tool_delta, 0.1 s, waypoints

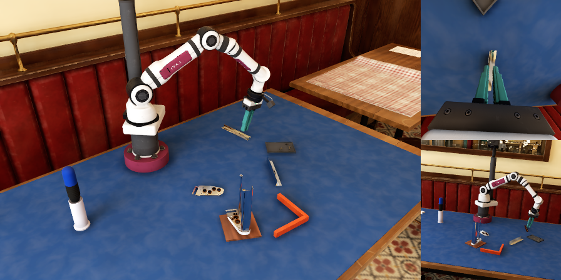R 145 763 1341, -22 97 -2, -70 -17 -69, 8. Camera 804, 0 52 85, 100 0 0

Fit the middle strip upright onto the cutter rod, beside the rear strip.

R502497504500500500501
